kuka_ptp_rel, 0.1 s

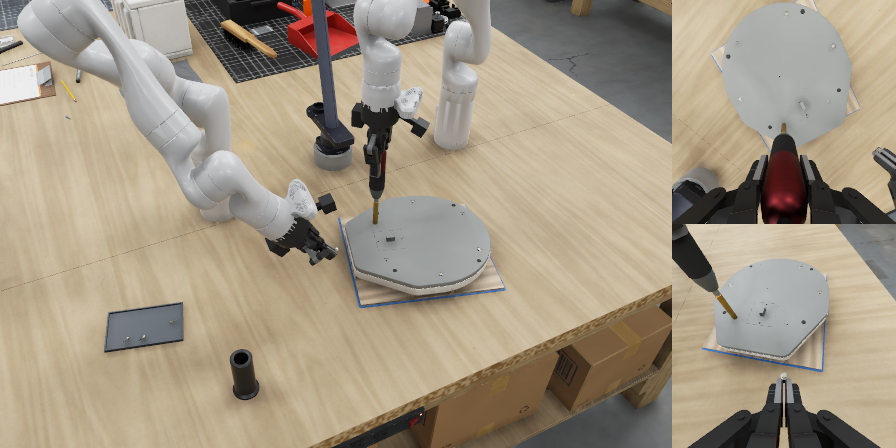R joints -47 44 -51 122 -11 31 97, 408 -212 880, 0 62 -78, 99 -9 -7, 2. L joints 54 24 -4 94 2 62 -103, 308 -44 976, 1 1 -100, 70 -71 1, 34. Camera 1199 -571 1741, -67 32 -67, 44 90 0

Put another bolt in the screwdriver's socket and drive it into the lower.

R: PTP_REL {A1 0.34, A2 0.02, A3 -0.16, A4 -0.03, A5 0.38, A6 -0.27, A7 0.38}
R: GRIP(0.0)
L: PTP_REL {A1 -0.01, A2 -0.61, A3 -0.01, A4 -0.95, A5 -0.06, A6 1.55, A7 0.06}
L: GRIP(19.6)
